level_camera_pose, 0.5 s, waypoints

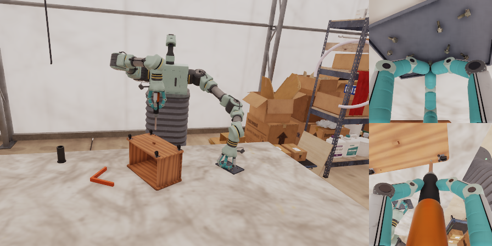R -135 359 1344, 0 100 -2, 1 2 100, 22, tips 0 -20 144, 16 9 144, -17 9 144. L 282 701 1330, -17 98 2, 76 15 -64, 5, tips 0 10 132, 9 -5 133, -9 -5 132. Base. Camera 705, 2 31 95, 100 -6 0
R466590586500600498501502600022t500500500i500500500m500500500 L570675583483598502576515436005t500500500i500500500m500500500 B500500500

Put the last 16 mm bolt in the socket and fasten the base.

R466590586500600498501502600008t500528483i467480472m534481472 L571676582483599503576515436000t500495500i495503500m503502501
